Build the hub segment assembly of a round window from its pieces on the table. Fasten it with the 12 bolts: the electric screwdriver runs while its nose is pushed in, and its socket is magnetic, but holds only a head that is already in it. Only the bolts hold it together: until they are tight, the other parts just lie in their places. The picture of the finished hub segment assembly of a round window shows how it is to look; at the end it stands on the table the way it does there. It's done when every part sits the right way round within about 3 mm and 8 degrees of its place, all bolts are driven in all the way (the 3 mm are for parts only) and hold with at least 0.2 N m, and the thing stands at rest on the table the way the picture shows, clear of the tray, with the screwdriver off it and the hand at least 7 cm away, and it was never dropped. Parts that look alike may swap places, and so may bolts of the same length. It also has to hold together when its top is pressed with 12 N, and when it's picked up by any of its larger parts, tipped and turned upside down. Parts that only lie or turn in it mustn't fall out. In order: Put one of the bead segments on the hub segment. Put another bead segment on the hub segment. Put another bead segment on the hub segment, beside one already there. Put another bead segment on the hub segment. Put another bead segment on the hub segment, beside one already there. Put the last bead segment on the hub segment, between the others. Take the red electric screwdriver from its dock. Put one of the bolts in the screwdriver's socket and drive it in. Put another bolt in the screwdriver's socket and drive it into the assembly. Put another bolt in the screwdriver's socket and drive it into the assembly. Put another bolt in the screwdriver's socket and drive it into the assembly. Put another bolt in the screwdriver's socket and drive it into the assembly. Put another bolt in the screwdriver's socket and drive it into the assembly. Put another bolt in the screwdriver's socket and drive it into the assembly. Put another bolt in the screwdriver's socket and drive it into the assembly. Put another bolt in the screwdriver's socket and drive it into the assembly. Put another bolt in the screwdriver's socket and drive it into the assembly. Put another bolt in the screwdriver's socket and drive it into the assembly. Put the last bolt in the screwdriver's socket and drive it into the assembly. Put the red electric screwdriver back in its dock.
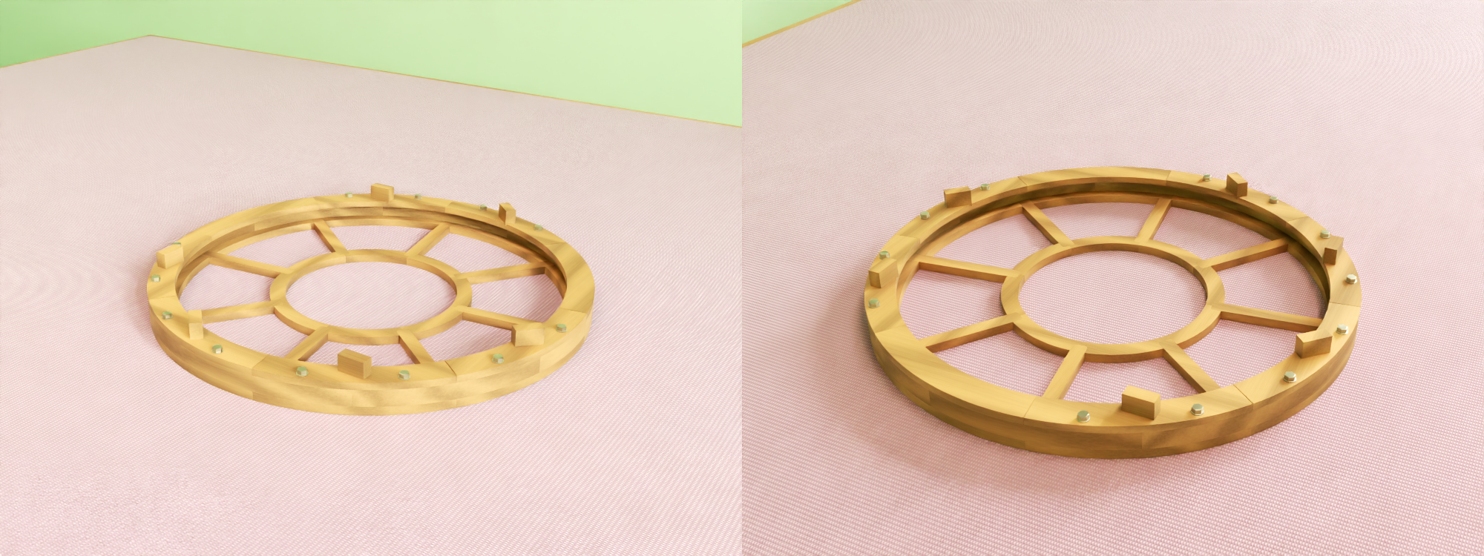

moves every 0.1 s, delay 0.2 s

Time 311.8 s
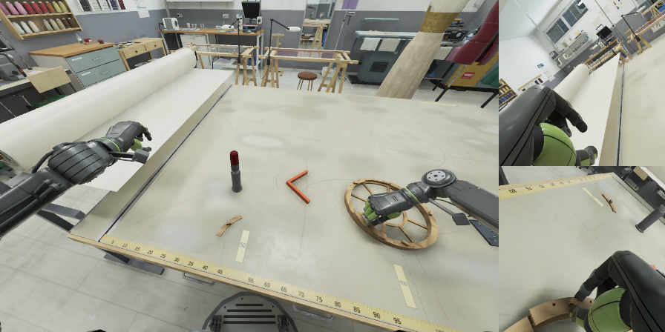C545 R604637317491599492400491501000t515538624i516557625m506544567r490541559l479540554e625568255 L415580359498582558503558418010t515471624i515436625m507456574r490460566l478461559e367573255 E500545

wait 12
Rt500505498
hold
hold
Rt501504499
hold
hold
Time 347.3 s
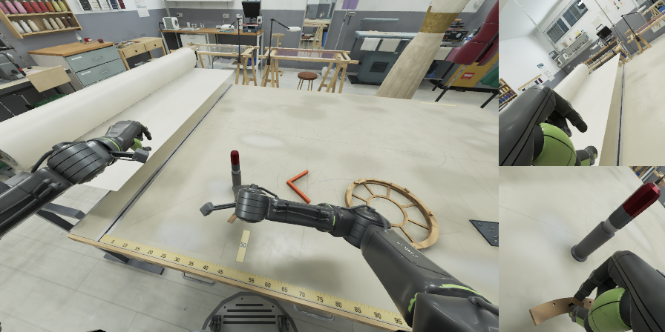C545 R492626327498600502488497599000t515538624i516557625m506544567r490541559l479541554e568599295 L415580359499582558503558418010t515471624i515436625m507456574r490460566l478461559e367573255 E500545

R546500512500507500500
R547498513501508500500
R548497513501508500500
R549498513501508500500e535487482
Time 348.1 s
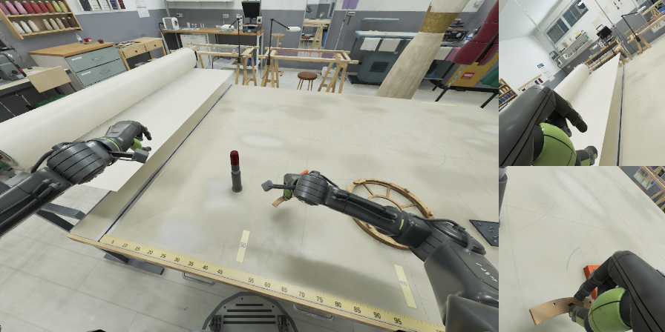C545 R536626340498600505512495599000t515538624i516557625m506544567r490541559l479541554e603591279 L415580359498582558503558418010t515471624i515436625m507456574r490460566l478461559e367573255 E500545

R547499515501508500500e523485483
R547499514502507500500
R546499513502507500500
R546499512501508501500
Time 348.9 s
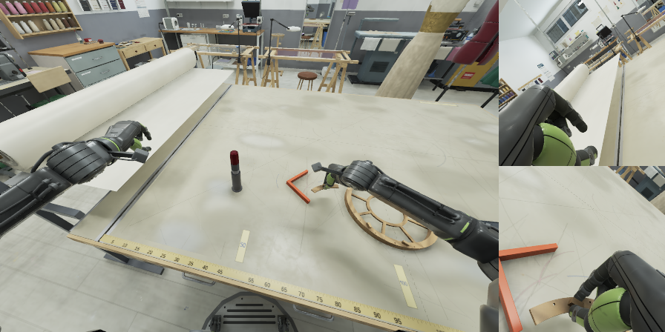C545 R575626351498600508534493594000t515538624i516557625m506544567r490541559l479541554e617581266 L415580359498582558503558418010t515471624i515436625m507456574r490460566l478461559e367573255 E500545

R545498512502508500500e506490494
R546498512501507500500
R546498513501507500500
R546499513501508500500
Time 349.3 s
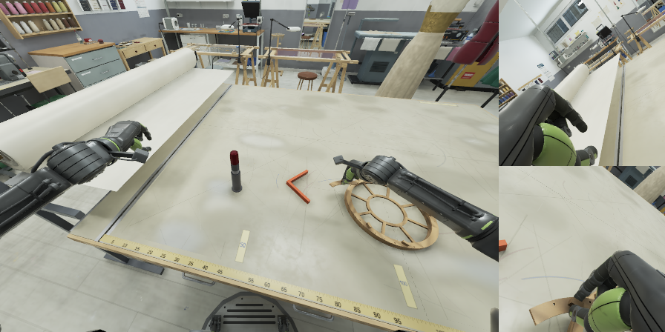C545 R595626357499599510544492589000t515538624i516557625m506544567r490541559l479541554e620577262 L415580359498582558503558418010t515471624i515436625m507456574r490460566l478461559e367573255 E500545

R546499513502508499500
R546499513502508499500
R545499514501507500500
R544501514501507500500
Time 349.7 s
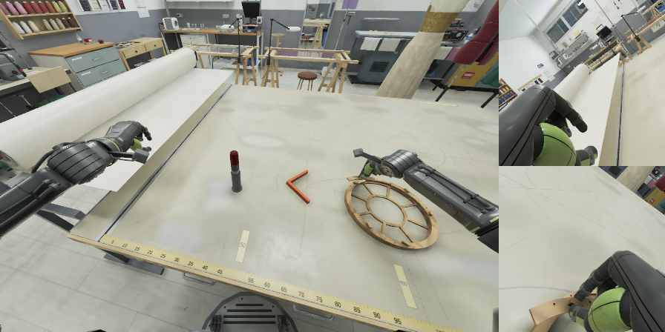C545 R616626363500599512554490583000t515538624i516557625m506544567r490541559l479541554e621575262 L415580359498582558503558418010t515471624i515436625m507456574r490460566l478461559e367573255 E500545

R540505512502507499500
R531511509502506499500
R524516506501504499500
R520520505501503499500e492505512
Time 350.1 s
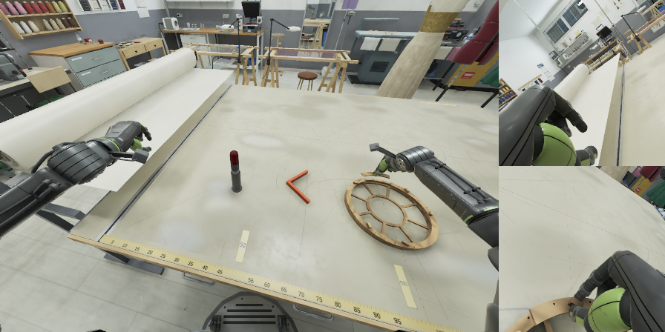C545 R635628369501599513563489577000t515538624i516557625m506544567r490541559l479541554e618577266 L415580359498582558503558418010t515471624i515436625m507456574r490460566l478461559e367573255 E500545

R515519504501503499500t501504499
R508509501
R502502499500501500500
Rt501506498i500495498
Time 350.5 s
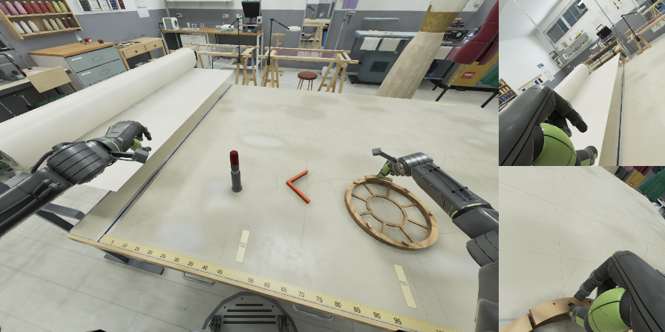C545 R643636371502599514566488574000t515538624i516557625m506544567r490541559l479541554e614579271 L415580359498582558503558418010t515471624i515436625m507456574r490460566l478461559e367573255 E500545

R499498499
hold
Rt501505499
hold
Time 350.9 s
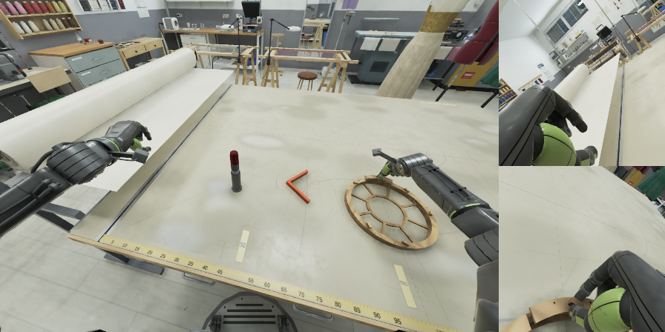C545 R643637371502599514567488574000t516538624i516557625m506544567r490541559l479541554e614579271 L415580359498582558503558418010t515471624i515436625m507456574r490460566l478461559e367573255 E500545

hold
hold
hold
hold
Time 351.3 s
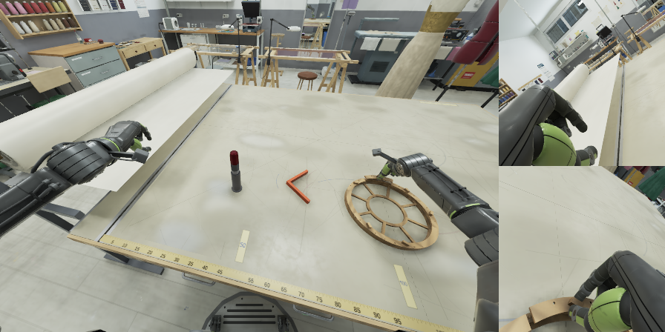C545 R643637371502599514567488574000t516538624i516557625m506544567r490541559l479541554e614579271 L415580359498582558503558418010t515471624i515436625m507456574r490460566l478461559e367573255 E500545

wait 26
Rt500506498
hold
hold
Rt501505499
hold
hold
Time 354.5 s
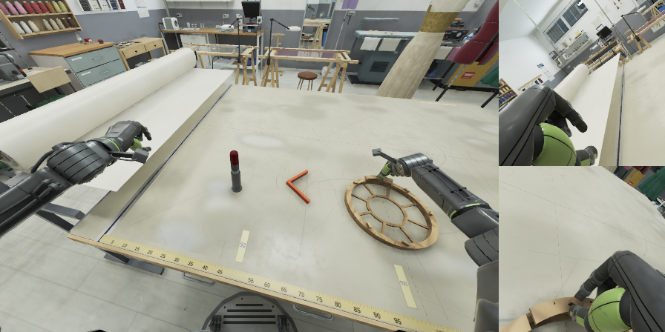C545 R643637371502599514567488574000t515539624i516557625m506544567r490541559l479541554e614579271 L415580359498582558503558418010t515471624i515436625m507456574r490460566l478461559e367573255 E500545

Rt501505498
hold
hold
hold
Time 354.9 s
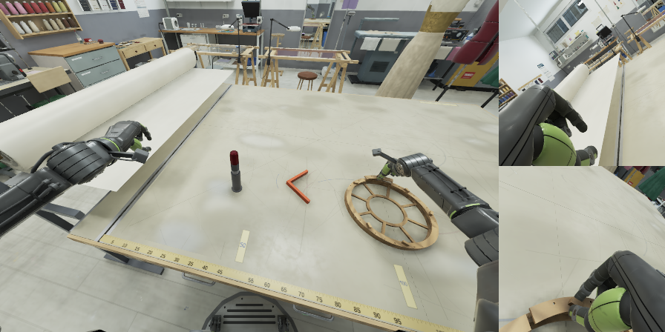C545 R643637371502599514567488574000t515538625i516557625m506544567r490541559l479541554e614579271 L415580359498582558503558418010t515471624i515436625m507456574r490460566l478461559e367573255 E500545

hold
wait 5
R500501500498500501500
R499504500496501502500
R498504500
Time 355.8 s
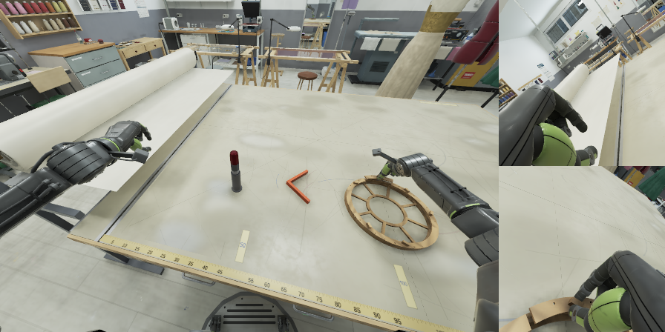C545 R643637371502599513567489574000t516538624i516557625m506544567r490541559l479541554e614579272 L415580359498582558503558418010t515471624i515436625m507456574r490460566l478461559e367573255 E500545

R499503500499500500500
R499502498
R499500496
R500500496
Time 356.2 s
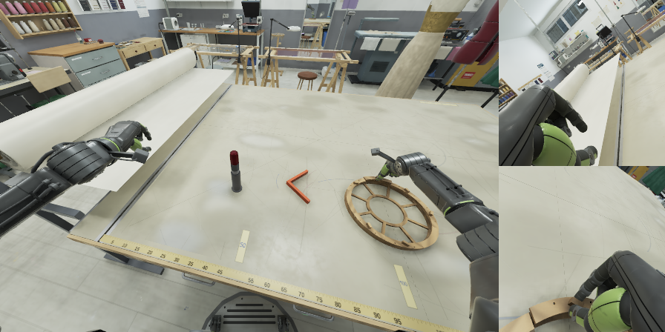C545 R643639371500600510568493573000t516538624i516557625m506544567r490541559l479541554e612580274 L415580359498582558503558418010t515471624i515436625m507456574r490460566l478461559e367573255 E500545

R500501498
hold
R499500498t500504499
hold
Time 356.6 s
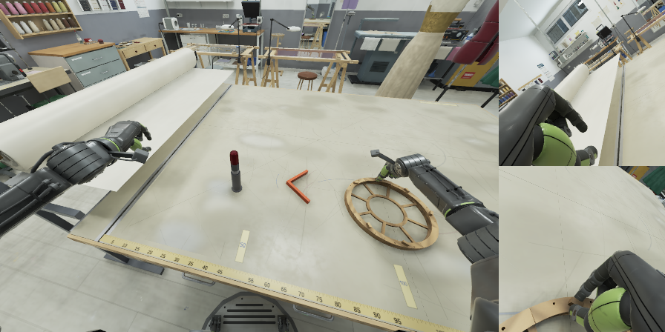C545 R643640370501600510568493573000t516540624i516556625m506544567r490541559l479541554e613580273 L415580359498582558503558418010t515471624i515436625m507456574r490459566l478461559e367573255 E500545

hold
R500499499
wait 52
Rt500501500i500499500
Rt500499500i500501500
Rt500497500i500503500
Rt500495500i499505500
Rt500492500i499508500m500500502r500499502l500499502
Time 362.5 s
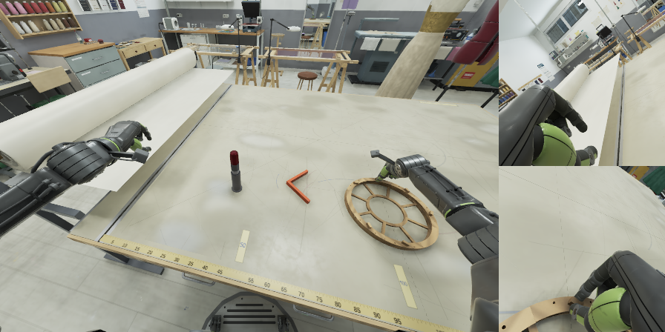C545 R643640370501600510567493573000t516540624i516555625m506544567r490541559l479541554e613580273 L415580359498582558503558418010t515471624i515436625m507456574r490460566l478461559e367573255 E500545

Rt500492501i499509501m500500505r500499504l500499504
Ri499508501m500500502r500499505l500499504
Ri500502501m500500502r500500504l500499504
Ri500499500m500500502
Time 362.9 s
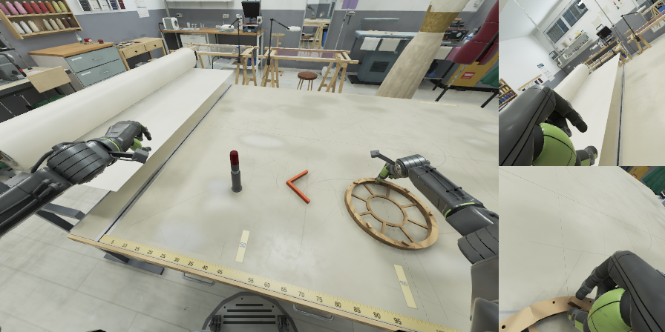C545 R643640370501600509567493573006t516533624i515563625m506544569r490540561l479540555e613580273 L415580359498582558503558418010t515471624i515436625m507456574r490460566l478461559e367573255 E500545

Rt499499500r500500502
R499495499m500500502
R499490499m500500502
R499483500m500500502
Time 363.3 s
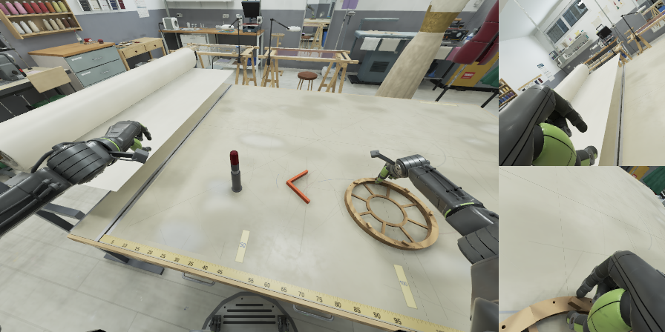C545 R643640370500600509567493573010t515530625i515565625m506544572r490540566l479539559e613580273 L415580359498582558503558418010t515471624i515436625m507456574r490460566l478461559e367573255 E500545

R500478500
R500482500
R500491499
hold
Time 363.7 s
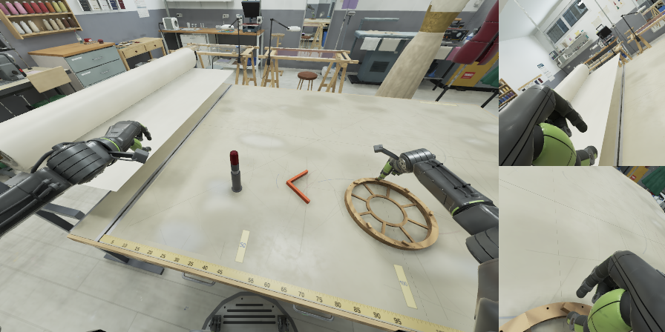C545 R643633370501600510568492573010t515529625i515565625m506543574r490540566l479539559e614578272 L415580359498582558503558418010t515471624i515436625m507456574r490460566l478461559e367573255 E500545

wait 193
Lt503498500i500495501m500501501
Lt522494499i501477501m499498518r500501507l501500502
Lt543473489i507445491m497473545r499493532l501501514
Lt548456473i514432475m498421545r493454554l491479540
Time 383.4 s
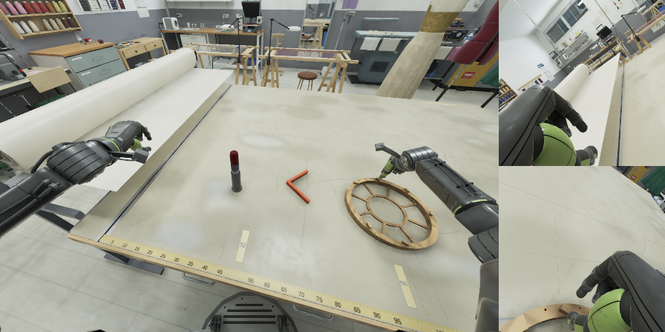C545 R643632370500600510567493573010t515529625i515565625m506543574r490540566l479539559e615577272 L415580359498582558503558418010t516471624i515435626m507456574r490460566l478461559e367573255 E500545

Lt531451466i516444469m500395510r489402529l477437537
Lt512465472m502417482r489400494l471416506
Lt504484485i507489487m502459473r491437472
Lt499493494m501486486r497480482
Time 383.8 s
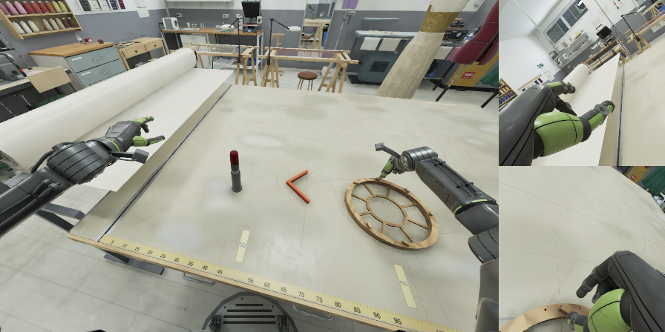C545 R643632370500600510567493573010t515529625i515565625m506543574r490540566l479539559e615577272 L415580359498582558503558418041t568432602i527365606m504385626r486416622l471441600e367573255 E500545

Lt498497498r499495494l499493492
Lt498497499
hold
hold
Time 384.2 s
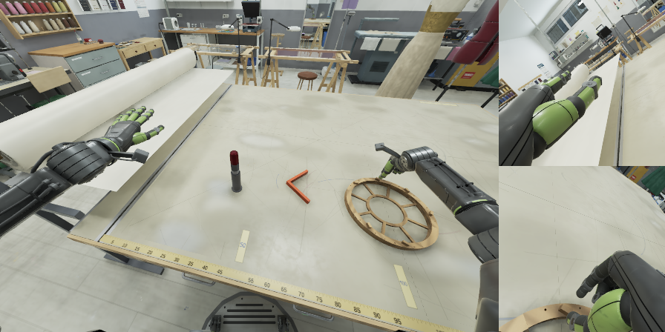C545 R643632370500600510567493573010t515529625i515565625m506543574r490540566l479539559e615577272 L415580359498582558503558418049t570414587i534356596m506343598r477353594l451377583e367573255 E500545

hold
hold
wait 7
R495493498500498500500 L504499500499502496500
R489486494501496499500 L510499502498504491500
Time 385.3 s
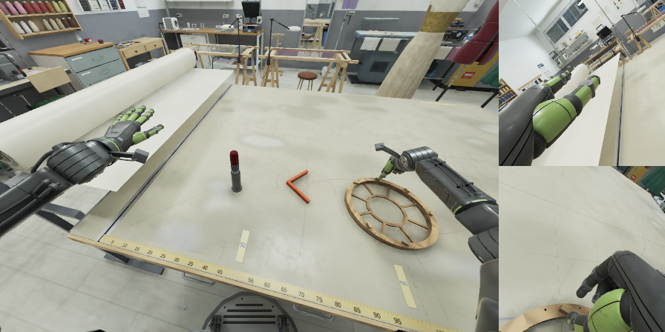C545 R643632370500600510567493573010t515529625i515565625m506543574r490540566l479539559e615577272 L415580359498582558503558418047t569412587i534356596m506343598r477352594l451377583e367573255 E500545

R482476489501493499500 L517499505496507484500
R475468485501489498500 L525499508494510478500
R469467483502488498500 L529498510493511475500
R465471482502488498500 L530499511493512473500
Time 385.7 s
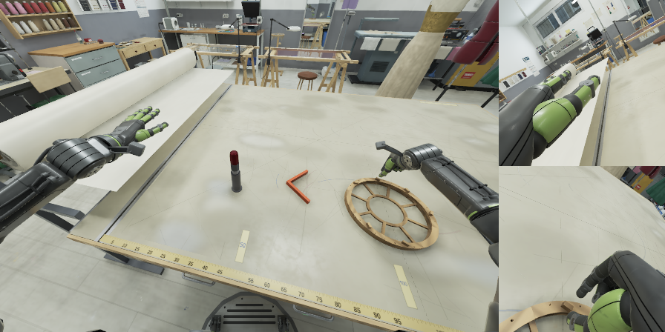C545 R637625367501599511561491579010t515529625i515565625m506543574r490540566l479539559e618575267 L422580361518583552506552415047t569412587i534356596m506343598r477352594l451377583e367574257 E500545

R463479481501487498500 L530500511493512473500
R460487480501487499500 L530500512493512474500
R457493479502488499500 L530501512492512474500
R455497478502487499500 L530502511492511474500
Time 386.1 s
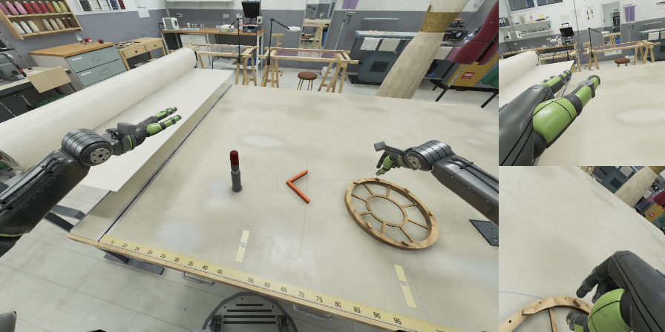C545 R619614358503599514542486589010t515529625i515565625m506543574r490540566l479539559e625568255 L439580366562571533508537407047t569412587i534356596m506343598r477352594l451377583e373581266 E500545

R455499478502487499500 L530503510492511474500
R455500477502488499500 L532503511491512474500
R454499477502488499500 L532503512491511474500
R453498477502487499500e502495496 L533504511491511474500
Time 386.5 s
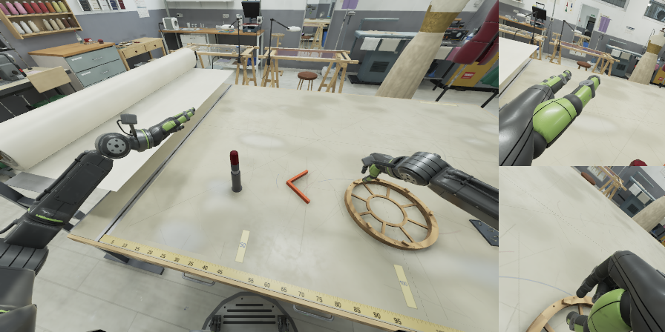C545 R602613350503598518527482595010t515529625i515565625m506543574r490540566l479539559e627566250 L452581370587547514503523403047t569412587i534356596m506343598r477352594l451377583e380587272 E500545

R460498480502489499500 L532507509491511475500
R471498486501492499500 L529508508491510477500
R483499491501495500500 L526512504493508483500
R493500496 L523518497496505490500
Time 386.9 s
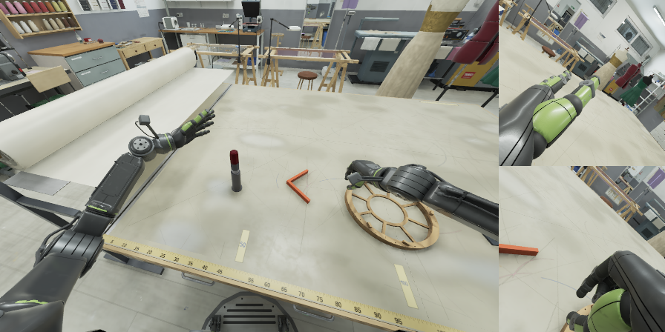C545 R582612341502598521508478597010t515529625i515565625m506543574r490540566l479539559e627564248 L469582374599507491490508401047t569412587i534356596m506343598r477352594l451377583e401601283 E500545

L522519490498502495500
L523519485
L524518483
L524518483
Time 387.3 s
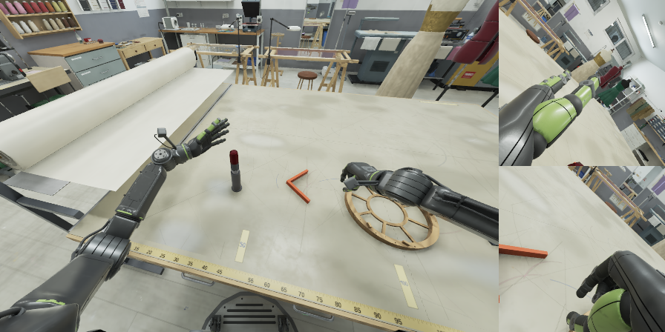C545 R580612340501598522507478597010t515529625i515565625m506543574r490540566l479539559e627564247 L478589372599497486486505401047t569412587i534356596m506343598r477352594l451377583e409607283 E500545

L520515484
L516510486
L512506489
R499498499 L510504491
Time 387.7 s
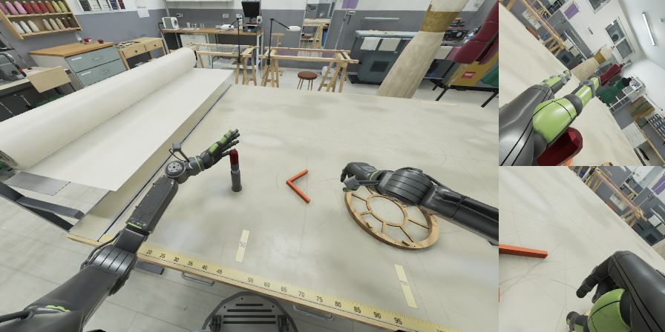C545 R580612341501598522507478597010t515529625i515565625m506543574r490540566l479539559e627564247 L488597365599497486486505401047t569412587i534356596m506343598r477352594l451377583e412613277 E500545

L510503491500500499500e502502495
L511504490
L508502492
hold
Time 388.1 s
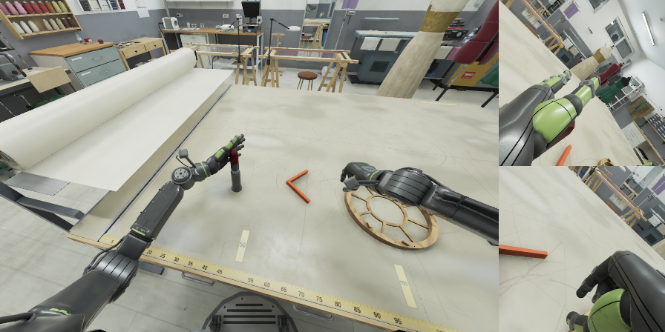C545 R580613341501598522507478597010t515529625i515565625m506543574r490540566l479539559e627564247 L493599361599496486486505401047t569412587i534356596m506343598r477352594l451377583e413615275 E500545

L499499499
Ll499499498
hold
Ll500499499
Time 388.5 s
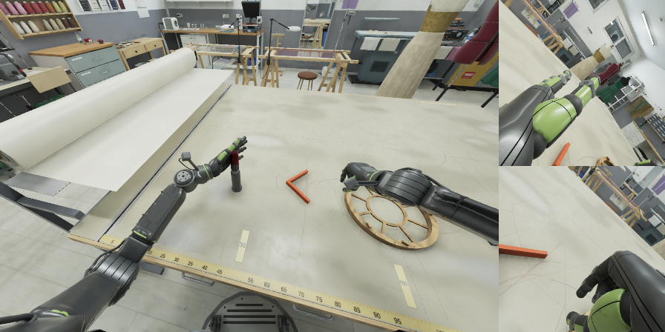C545 R580613341501598522507478597010t515529625i515565625m506543574r490540566l479539559e627564247 L495600359599496486486505401047t569412587i534356596m506343598r477352594l451377583e414616274 E500545

Li500500499
Lt499498498i497514511m500508509r500503503
Lt498496496i492539517m499532521r503519516l503507508
Lt496494495i490552511m499558518r507545520l510527517
Lt496495496i493547496m499559504r508554509l514543512
Lt497496497i497526492m500538495r506546496l513543500
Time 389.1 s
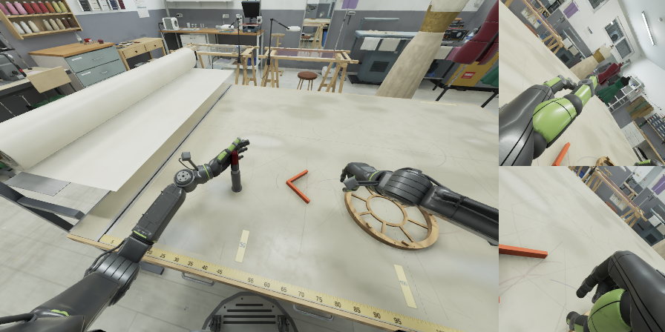C545 R580613341501598522507478597010t515529625i515565625m506543574r490540566l479539559e627564247 L495600359599496486486505401009t567409583i526393613m505375619r480373610l455385592e414616274 E500545

Lr503526492l507527492
Lm500506497r501512496l504514493
Li500501499l502509495
Ll502507497
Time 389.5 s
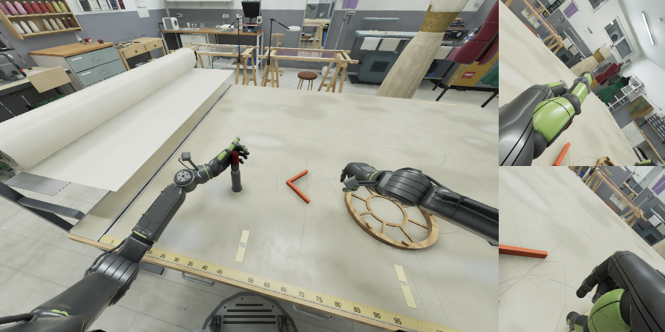C545 R580613341501598522507478597010t515529625i515565625m506543574r490540566l479539559e627564247 L495600360599496486486505401000t564405580i523419606m505413613r486419606l467428592e414616274 E500545

Li499513493m500515492r501514492l500503500
Li499513493l500499502
Li499512492m500514492r501513492l499497502
Li500510491m500511490r501511490
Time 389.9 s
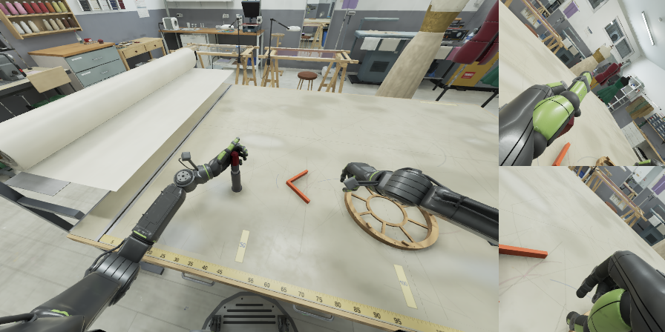C545 R580613341501598522507478597010t515529625i515565625m506543574r490540566l479539559e627564247 L495600359599496486486505401000t564404580i523426601m505424607r487429602l469435589e414616274 E500545

Li500509491m500510490r500509490
Li500508490m500509489r500508489
Li500506490m500507489r500505493
Li500506490m500507489r500499502
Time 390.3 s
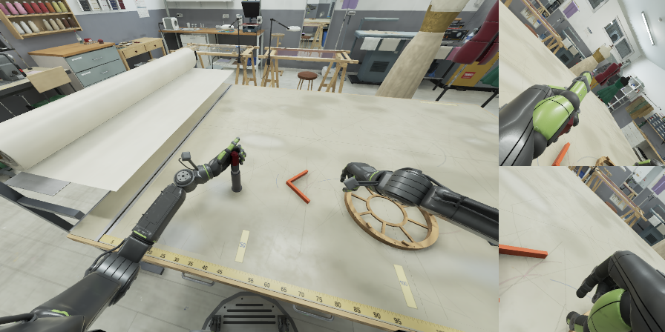C545 R580613341501598522507478597010t515529625i515565625m506543574r490540566l479539559e627564247 L495600359599496486486505401000t564404580i522440590m505438595r488443589l468432590e414616274 E500545

Li500500502m500507488
Li500500501m500506490r500499501l501502499
Li500501499m500500499l501504497
Lt498499499i500501498m500501498l501505497
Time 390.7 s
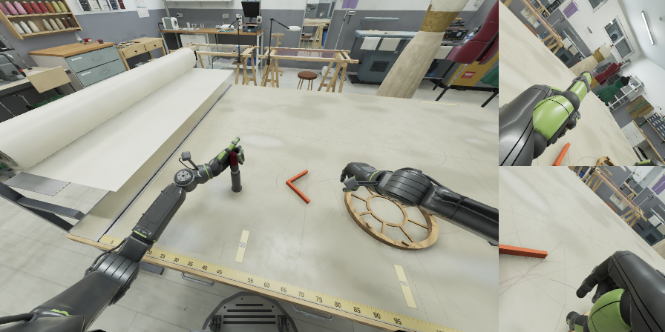C545 R580613340501598522507478597010t515529625i515565625m506543574r490540566l479539559e627564247 L495600359599496486486505401000t564404580i522444585m505447584r488444589l468432590e414616274 E500545

Lt496498499i500501498r500502497
Lt495497499i500502497r500502497l500504498
Lt495497499m500501497r500502497l500504498
Lt495498499i500502497r500502497l500504498
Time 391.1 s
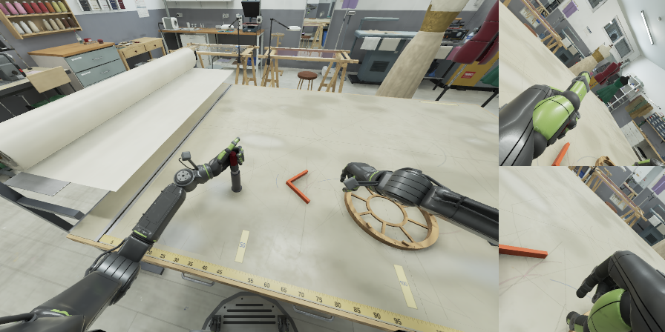C545 R580613340501598522507478597010t515529625i515565625m506543574r490540566l479539559e627564247 L495600359599496485486505401000t561403579i522445584m505448584r488445586l469437587e414616274 E500545

Li500502497m500501496
Lr500502497
Lt498499499i500502497m500501496l501501499
Lm500501496
